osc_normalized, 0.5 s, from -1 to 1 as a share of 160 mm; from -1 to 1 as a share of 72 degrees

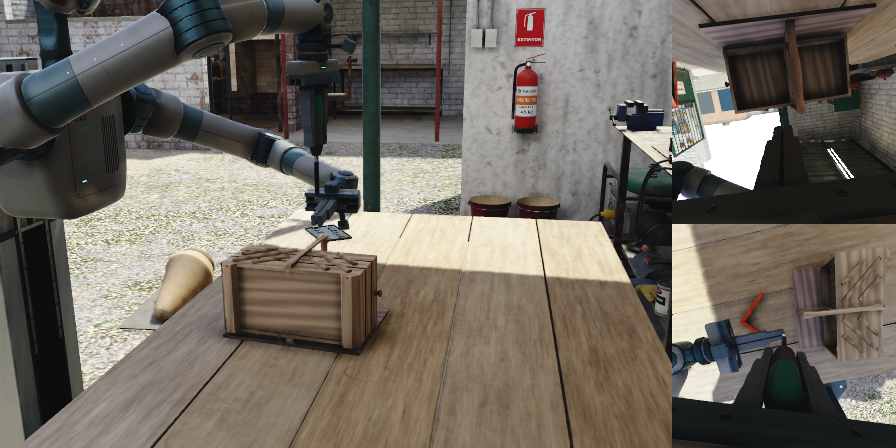R 576 125 1116, 0 0 -100, -35 -94 0, 32. L 574 136 936, -1 -100 -7, 100 -1 0, 2. Base. Camera 962 -1292 1329, -23 94 -26, 97 23 -2

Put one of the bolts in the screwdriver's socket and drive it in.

[-0.002, 0.008, -0.195, 0.000, 0.000, 0.000, 0.65, 0.000, 0.000, 0.000, 0.000, 0.000, 0.000, 1.00, 0.000, 0.000, 0.000]
